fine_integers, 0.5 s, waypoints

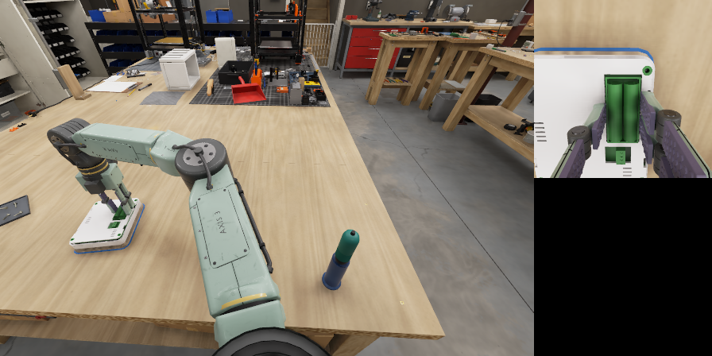R 661 478 57, -2 -1 -100, 16 -99 1, 33. Base. Camera 240 4 567, 75 3 -66, 5 -100 0
66137,47784,5744,31219,2560,-330,3329,0,0,0

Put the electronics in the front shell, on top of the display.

65974,47822,5860,31305,2561,-243,2379,-10,7,0
